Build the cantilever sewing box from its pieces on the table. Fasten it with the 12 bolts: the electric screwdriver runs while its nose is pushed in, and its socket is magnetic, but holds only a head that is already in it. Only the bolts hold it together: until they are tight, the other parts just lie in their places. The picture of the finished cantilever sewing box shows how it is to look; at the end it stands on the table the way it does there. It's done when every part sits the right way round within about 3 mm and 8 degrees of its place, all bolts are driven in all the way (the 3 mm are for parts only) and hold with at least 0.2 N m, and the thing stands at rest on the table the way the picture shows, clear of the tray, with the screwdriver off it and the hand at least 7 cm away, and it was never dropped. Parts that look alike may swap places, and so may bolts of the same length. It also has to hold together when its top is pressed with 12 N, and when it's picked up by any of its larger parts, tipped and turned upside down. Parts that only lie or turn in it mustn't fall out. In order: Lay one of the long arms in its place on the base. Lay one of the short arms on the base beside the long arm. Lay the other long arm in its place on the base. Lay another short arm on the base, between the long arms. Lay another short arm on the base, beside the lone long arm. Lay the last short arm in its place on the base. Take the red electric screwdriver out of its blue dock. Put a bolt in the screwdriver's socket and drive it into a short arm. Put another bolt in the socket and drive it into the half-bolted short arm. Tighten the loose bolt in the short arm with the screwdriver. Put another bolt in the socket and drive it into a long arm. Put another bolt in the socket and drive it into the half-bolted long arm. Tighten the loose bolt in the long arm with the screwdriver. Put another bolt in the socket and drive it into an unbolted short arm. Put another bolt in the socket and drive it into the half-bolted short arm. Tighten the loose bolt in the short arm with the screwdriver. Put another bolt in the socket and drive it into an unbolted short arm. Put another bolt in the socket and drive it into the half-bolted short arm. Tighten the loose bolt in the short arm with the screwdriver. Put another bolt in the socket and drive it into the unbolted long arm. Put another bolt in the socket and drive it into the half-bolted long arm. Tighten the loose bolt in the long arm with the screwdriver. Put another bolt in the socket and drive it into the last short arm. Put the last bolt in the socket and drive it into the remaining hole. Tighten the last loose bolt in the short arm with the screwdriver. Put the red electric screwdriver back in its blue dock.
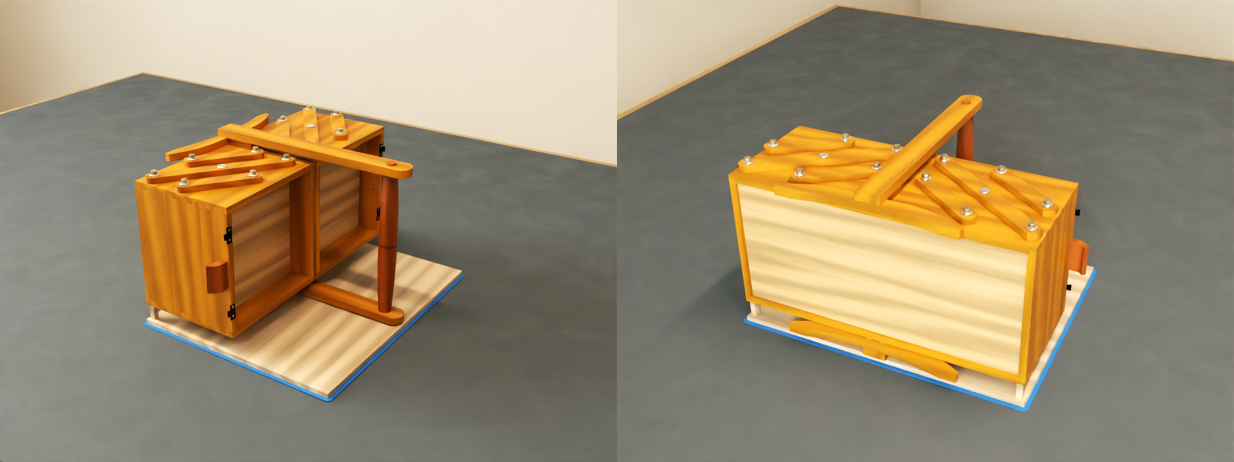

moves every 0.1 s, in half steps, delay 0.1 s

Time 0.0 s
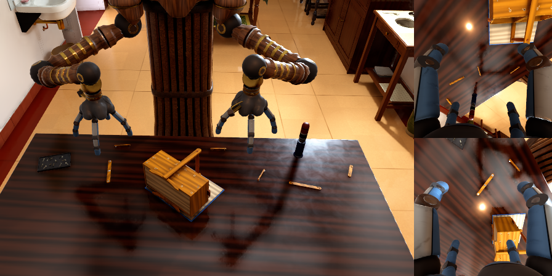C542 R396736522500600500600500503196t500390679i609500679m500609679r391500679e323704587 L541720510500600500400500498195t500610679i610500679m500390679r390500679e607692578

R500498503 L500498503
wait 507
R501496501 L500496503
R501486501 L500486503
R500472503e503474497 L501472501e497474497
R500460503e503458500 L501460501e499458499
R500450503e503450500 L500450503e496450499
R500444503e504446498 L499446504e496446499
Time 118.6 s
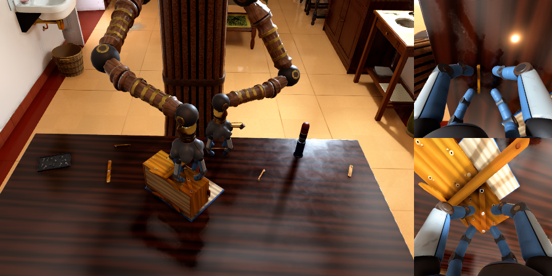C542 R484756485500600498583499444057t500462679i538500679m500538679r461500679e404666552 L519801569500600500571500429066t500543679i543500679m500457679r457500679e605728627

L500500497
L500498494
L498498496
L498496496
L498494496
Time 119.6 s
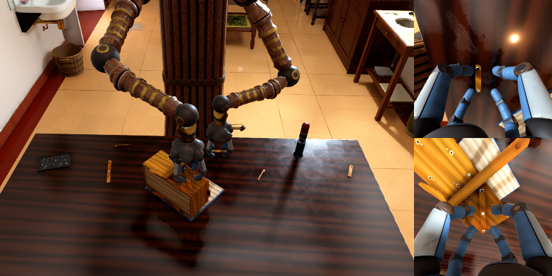C542 R484756485500600498583499444057t500462679i538500679m500538679r461500679e404666552 L519801566500600500571500429066t500543679i543500679m500457679r457500679e604728625

L499490501
L499486507e500504503
L501484514500502500500
L499486521
L498490520500500500500
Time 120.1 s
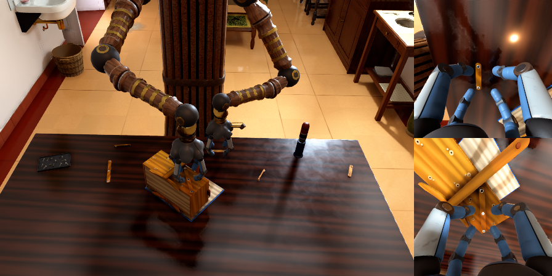C542 R484756485500600498583499444057t500462679i538500679m500538679r461500679e404666552 L519798567500600500570500429066t500543679i543500679m500457679r457500679e605728626

L499496513
hold
L499498501
hold
hold
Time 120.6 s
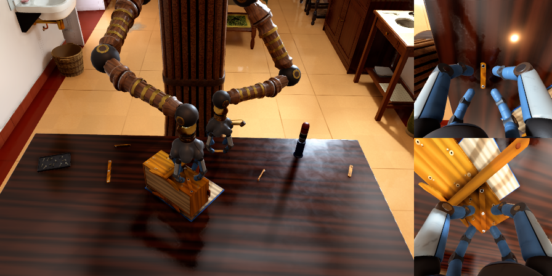C542 R484756485500600498583499444057t500462679i538500679m500538679r461500679e404666552 L519796569500600500570500429066t500543679i543500679m500457679r457500679e606727627

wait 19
L499500501
L500512500
L500522500
L500522500
L499516501
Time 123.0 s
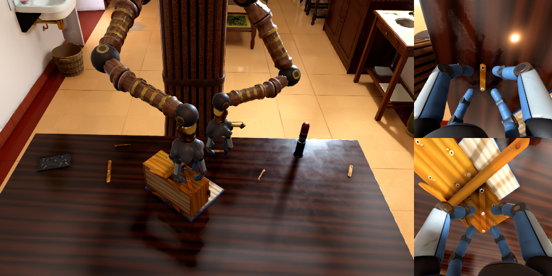C542 R484756485500600498583499444057t500462679i538500679m500538679r461500679e404666552 L519800569500600500570500429066t500543679i543500679m500457679r457500679e606727627

L499508501
hold
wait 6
L500500503
L500502503
L499502501
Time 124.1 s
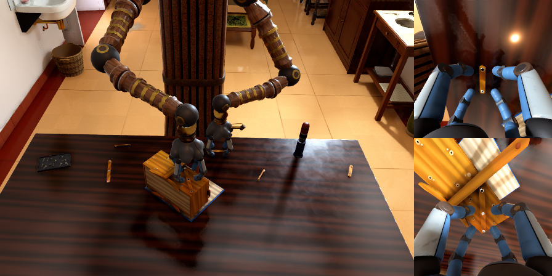C542 R484756485500600498583499444057t500462679i538500679m500538679r461500679e404666552 L519802569500600500570500429066t500543679i543500679m500457679r457500679e606728627

L499502501t500496500i497500500m500505500r504500500
Lt500495500i495500500m500506500r505500500
Lt500495500r505500500
Lt500495500i495500500m500507499r505500500
Lt500495500i495500500m500507499r505500500
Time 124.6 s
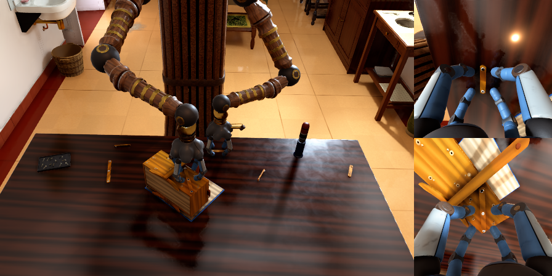C542 R484756485500600498583499444057t500462679i538500679m500538679r461500679e404666552 L519802569499600500570501429060t500538679i539500679m500459680r462500679e606728627

Lt500495500i495500500m500507499r505500500
Lt500495500i495500500m500505500r505500500
Lt500495500i495500500m500505500r506500500
Lt500494500i495500500m500505500r506500500
Lt500494500i495500500m500505500r506500500
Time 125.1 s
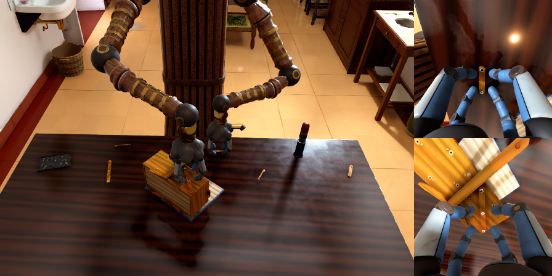C542 R484756485500600498583499444057t500462679i538500679m500538679r461500679e404666552 L519802569500600500570500429045t500532679i532500679m500468679r469500679e606728627

Lt500493499i495500500m500505500r506500500
Lt500493499i495500500m500505500r506500500
Lt500493499i495500500m500505500r506500499
Lt500495500i495500500m500505500r506499500
L499502504t500495500i495500500m500505500r506499499
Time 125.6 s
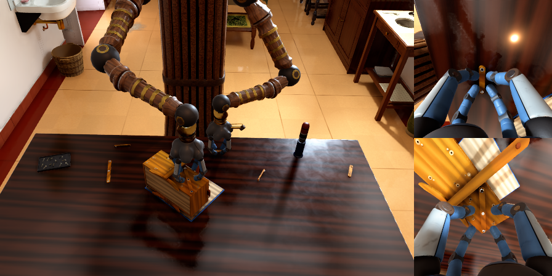C542 R484756485500600498583499444057t500462679i538500679m500538679r461500679e404666552 L519802569500600500570500429028t500523679i524500679m500475679r476501680e606728627

Lt500495500i494500500m500506500r506500500
Lt500495500i494500500m500506500r506500500
Lt500500499i493500499m500501499r500500499
Lt500498499i496500498m500503498r503500498
L499502501t500496498i492500495m499507496r508499496
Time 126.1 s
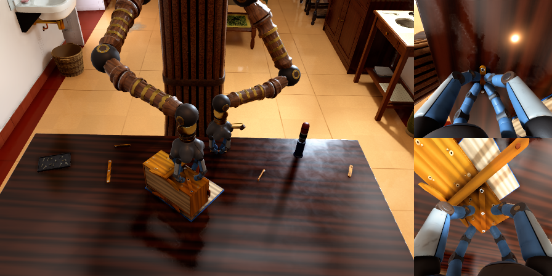C542 R484756485500600498583499444057t500462679i538500679m500538679r461500679e404666552 L519802569500600500570500429017t500518679i520500680m501481679r483501679e605728627

Lt500494498i491500495m499508496r509499496
Lm499508496r509499496
Lt500496498i492501496m499509496r509499495
Lt500495497i491501495m498510495r510499495
Li490502494m498511494r511498494
Li490502494e555382355
hold
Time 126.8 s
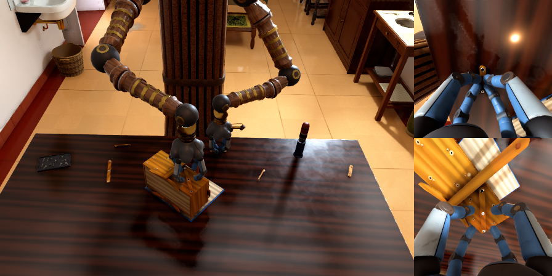C542 R484756485500600498583499444057t500462679i538500679m500538679r461500679e404666552 L519802569500600500570500429011t500514678i516498678m502484678r486502678e606728627

L500500500
hold
hold
Lt500495497
hold
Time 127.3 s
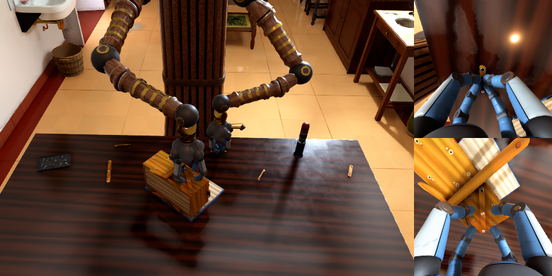C542 R484756485500600498583499444057t500462679i538500679m500538679r461500679e404666552 L519802569500600500570500429010t500514677i516497677m503485677r486503678e613713609

hold
hold
hold
hold
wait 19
R497496503 L499498501
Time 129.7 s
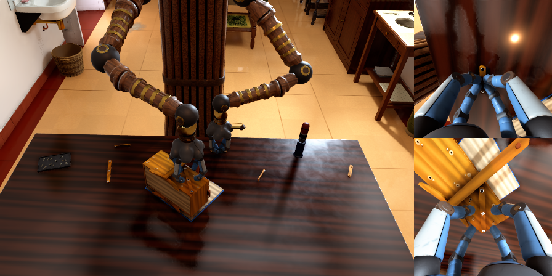C542 R484756485500600498583499444057t500462679i538500679m500538679r461500679e404666552 L519802569500600500570500429010t500514677i516497677m503485677r486503678e613713609

R492484506 L499484501
R483472509 L497464500
R465476520 L494444492500492500500
R443488532e443494515 L489432479500482500500
R424496538 L484424461500470500500
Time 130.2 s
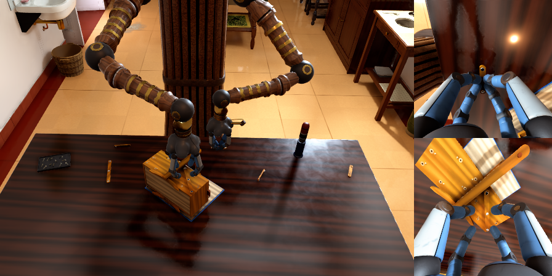C542 R479751488500600497583499444057t500462679i538500679m500538679r461500679e398665553 L518793567500600500573500432010t500514677i516497677m503485677r486503678e614711608

R412498542501502499500 L482420445501462499500e466514474
R408502546e415504533 L481420438501456499500
R408498546 L478420439500450500500e457510461
R408494546503502500500 L479420440500446500500e469472439
R411496549 L481420438499444499500e484434414
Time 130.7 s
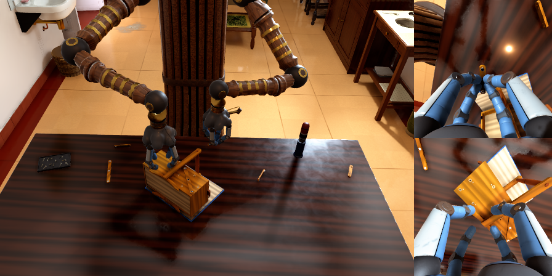C542 R455751500501600497582498444057t500462679i538500679m500538679r461500679e374664562 L513771552499600501594501467010t500514677i516497677m503485677r486503678e606713601

R411496549 L481426436499444499500e488416407
R411498549 L479436431500444500500e481424417
R410498547503502503500 L476456420500442500500e469442430
R410500547 L471478411499442501500
R415512544503502500500 L469490404499444501500e442490457
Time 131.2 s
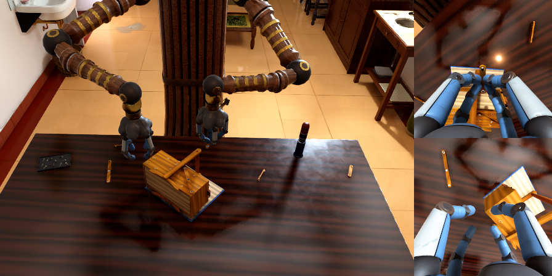C542 R430751512500600498582499442057t500462679i538500679m500538679r461500679e352663577 L508755531501600500598499521010t500514677i516497677m503485677r486503678e601695579

R422530543503502500500 L472492403499444501500
R429546538 L474490402499446501500
R433558537501502501500e469524548 L474490405497448500500e433482457
R436564536 L474490408497452500500
R436562536 L477490410497458500500
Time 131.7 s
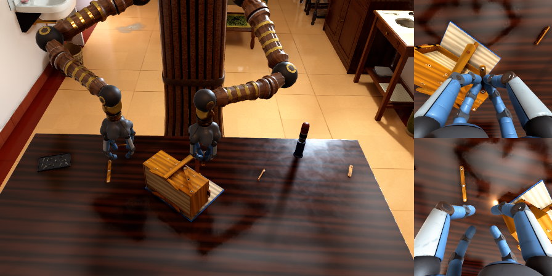C542 R409763523500600499581499441057t500462679i538500679m500538679r461500679e338667594 L499752504500600502574499567010t500514677i516497677m503485677r486503678e584691568

R438558535500502500500 L480496422497466500500
R440556535e483518542 L483502433494474500500
R449550529 L490516455494482500500
R457542526 L498528476497488500500
R467538521 L502532491497494500500
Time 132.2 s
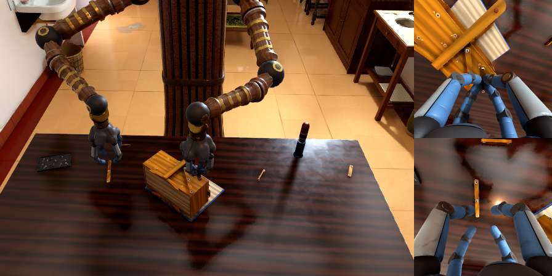C542 R393779531501600500580499440057t500462679i538500679m500538679r461500679e331673608 L494754486500600501553499584010t500514677i516497677m503485677r486503678e568686560

R476532514 L503524500
R486526509501502501500 L503512503
R496520504
R503512503
hold
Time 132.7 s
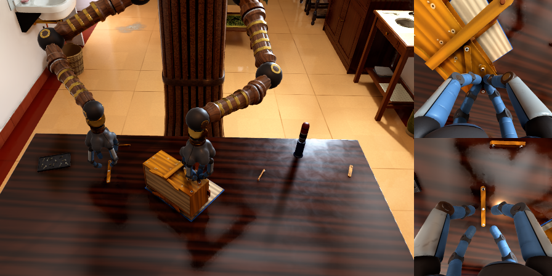C542 R388787534501600500580500440057t500462679i538500679m500538679r461500679e330677612 L493758485500600500552500585010t500514677i516497677m503485677r486503678e566688561

hold
hold
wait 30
L501502501
L497508500501500501500
L494512500504502501500
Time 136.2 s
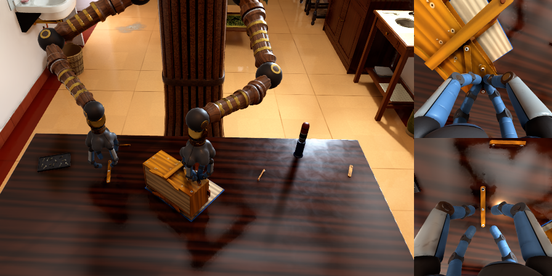C542 R388787534500600500580500440057t500462679i538500679m500538679r461500679e330678612 L493759485500600500552500585010t500514677i516497677m503485677r486503678e566688561

L496512502
L499508501500500500500
hold
hold
hold
hold
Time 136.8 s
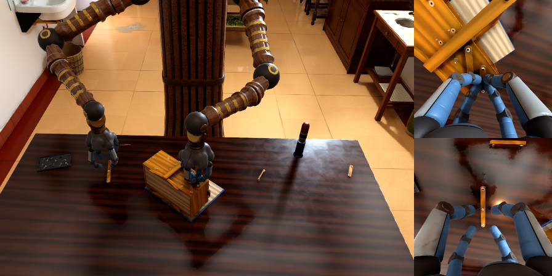C542 R388787534500600500580500440057t500462679i538500679m500538679r461500679e330678612 L492761485500600502553498585010t500514677i516497677m503485677r486503678e564689560

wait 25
L502502504
L500504503
L500504503
hold
L503500503
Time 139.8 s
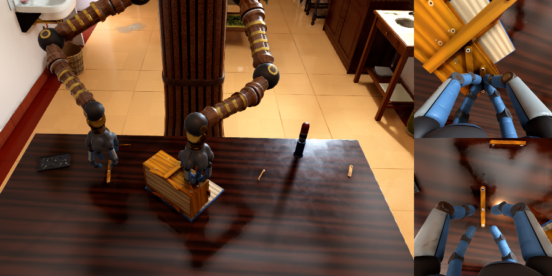C542 R388787534500600500580500440057t500462679i538500679m500538679r461500679e330678612 L492762485500600502553498585009t500514677i515497677m503485677r486503678e563689560

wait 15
Li492503496
Lt500499499i496503498m497504498r504497497
Lt500505501i503503501m497497501r496497500
Lt500508502i506503502m497493502r492497501
Lt500508502i507503502m497493502r492496502
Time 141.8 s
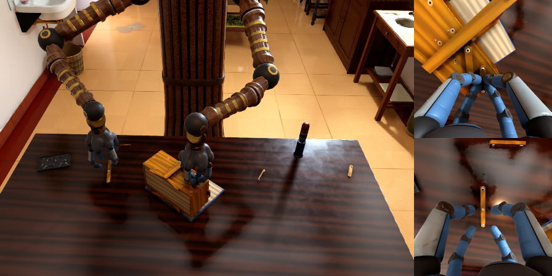C542 R388787534500600500580500440057t500462679i538500679m500538679r461500679e330678612 L492762485500600502553498585011t500515677i516498677m503485677r485503677e563689561

Lt500504501m499495501
Lt500501500i502500500r498500500
hold
hold
L502496504
L502494504e498492493
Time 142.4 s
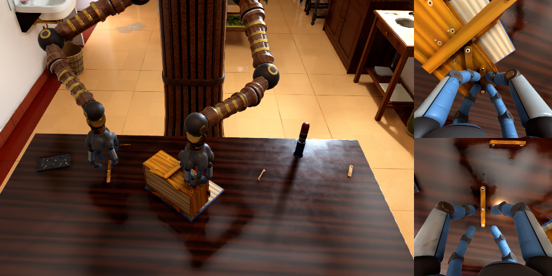C542 R388787534500600500580500440057t500462679i538500679m500538679r461500679e330678612 L492762485500600502553498585024t500522679i522500679m500479679r478500678e563689561

L503492503
L501488501
L501484501
L503484503t500504500i504500500m500496500r496500500
L503482503t500507500i507500500m500493500r492500500
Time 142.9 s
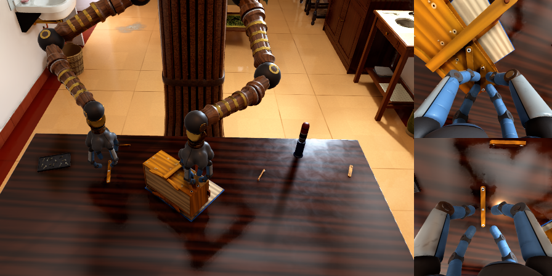C542 R388787534500600500580500440057t500462679i538500679m500538679r461500679e330678612 L492760485500600502553498585025t500522679i522500679m500478679r478500678e564688560

L503482503t500503500i503500500m500497500r496500500
L503482503t500506500i507500500m500493500r493500500
L501484501t500509500i510500500m500490500r490500500
Lt500509500
L502496504r494500501
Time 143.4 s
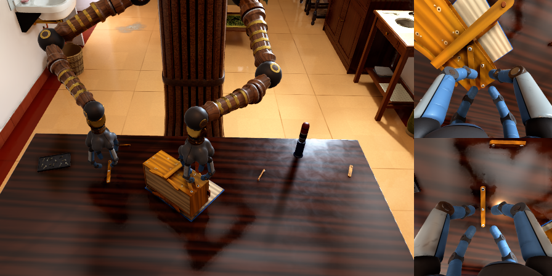C542 R388787534500600500580500440057t500462679i538500679m500538679r461500679e330678612 L492756485500600502553498585047t500534679i533500678m500467679r467500678e565686559

hold
hold
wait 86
R501504501
R501520501
R501534501e512516490
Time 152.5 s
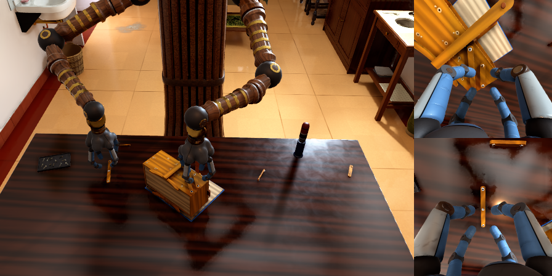C542 R388787534500600500580500440057t500462679i538500679m500538679r461500679e330678612 L492756485500600502553498585054t500537679i537500679m500463679r463500679e565686559

R501542501499500501500
R501542501
R501536501
R502526504
R502518504
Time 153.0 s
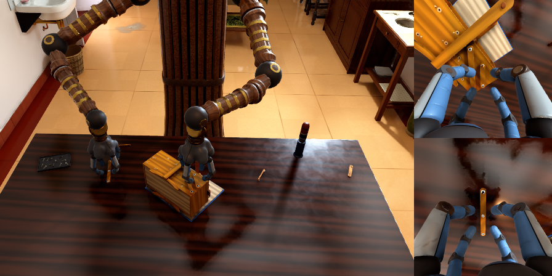C542 R388798533500600500580500440057t500462679i538500679m500538679r461500679e333684611 L492756485500600502553498585054t500537679i537500679m500463679r463500679e565686559

R503510503
R501504501
hold
hold
hold
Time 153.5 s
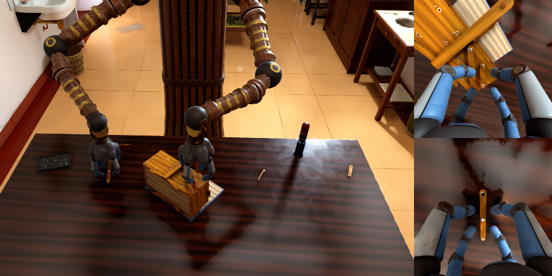C542 R388802534500600500580500440057t500462679i538500679m500538679r461500679e334686612 L492756485500600502553498585054t500537679i537500679m500463679r463500679e565686559

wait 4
R501500501
R501502501
R503502503
R501502501t500505500i495500500m500495500r505500500
hold
Rt500505500m500495500r505500500
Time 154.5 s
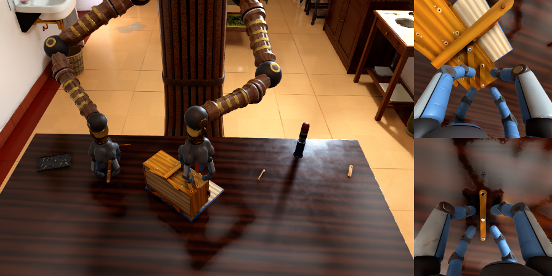C542 R388802533500600500580500440053t500464679i537500679m500537679r463500679e334686612 L492756485500600502553498585054t500537679i537500679m500463679r463500679e565686559

Rt500505500i495500500m500494500r505500500
Rt500505500i495500500m500494500r505500500 L501498501
Rt500505500i495500500m500494499r505500500
Rt500505500i495500500m500493499r505500500
Rt500505500i495500500m500492499r505500500
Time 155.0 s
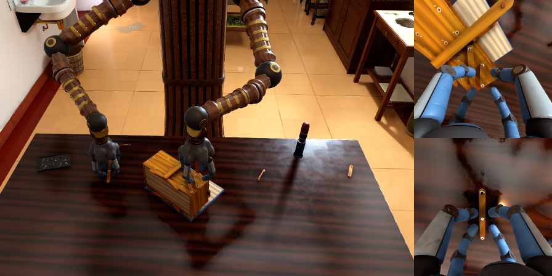C542 R388802533501600499580499440042t500472679i529500679m500534680r470500679e334686612 L492756485500600502553498585054t500537679i537500679m500463679r463500679e565686559

R499502504t500505500i495500500r505500500
Rt500505500i495500500m500494500r506500500
Rt500505500i494500500m500494500r506500500
Rt500505500i494500500m500494500r506500500
Rt500505500i493500499m500494499r506500499
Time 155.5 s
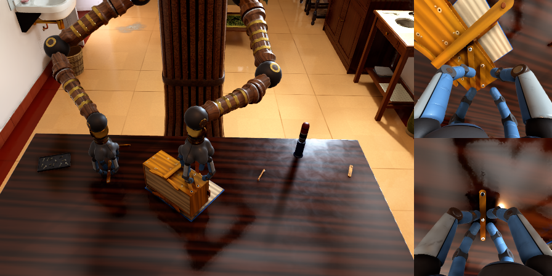C542 R388802534500600500580500440025t500480679i524500680m500524679r478500679e334686612 L492756485500600502553498585054t500537679i537500679m500463679r463500679e565686559

R499502501t500505500i493500499m500494500r506500500
Ri492500499m500494500r506500500
R500500500t500499500i498499499m500494500r506500500
Rt500503498i495500497m500496497r504500497
Rt500508496i489499494m499490494r509501494
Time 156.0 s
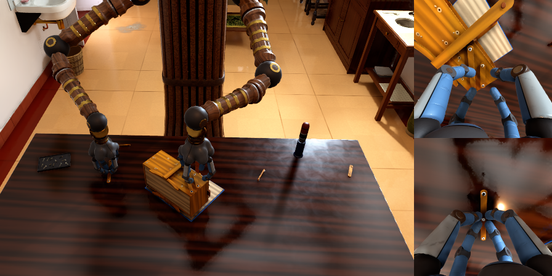C542 R388802533500600500580500440015t500483679i519501680m501518680r485499680e334686611 L492756485500600502553498585054t500537679i537500679m500463679r463500679e565686559

Rt500509497i488499495m499489494r510501494
R499502504t500507497i488499494m498489494
Ri487498494m498488494r511502494
Rt500507496i487498493
hold
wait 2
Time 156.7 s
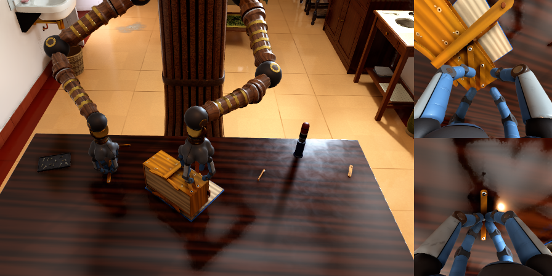C542 R388802534500600500580500440009t500488678i517503679m503517679r486499678e334686612 L492756485500600502553498585054t500537679i537500679m500463679r463500679e565686559

Re550634579
hold
Rm497489494r511502494
hold
hold
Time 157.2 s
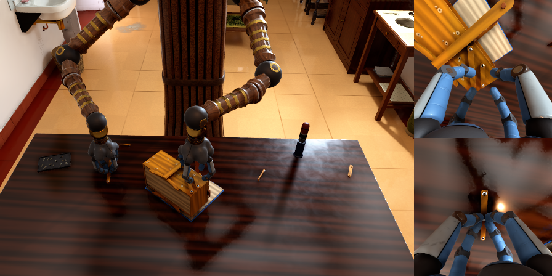C542 R388802534500600500580500440008t500488678i516504678m503516678r486498678e340702623 L492755485500600502553498585054t500537679i537500679m500463679r463500679e565686559

hold
hold
hold
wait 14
R501500501 L503498503t500502500i502500500m500498500r498500500
R501486501 L510486507500502500500t500506500i506500500m500494500r494500500
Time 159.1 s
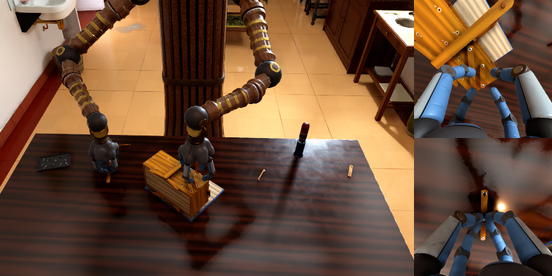C542 R388802534500600500580500440008t500488678i516504678m503516678r486498678e340702622 L492756485500600502553498585054t500537679i537500679m500463679r463500679e565686559

R504466501500498500500 L519476512500504500500r495500500
R513442498500492500500 L541482524499506501500
R523426496500484500500 L562498536499512501500
R535416492500476500500 L581510545500518500500e573520533
R546410488500468500500 L588514549500520500500
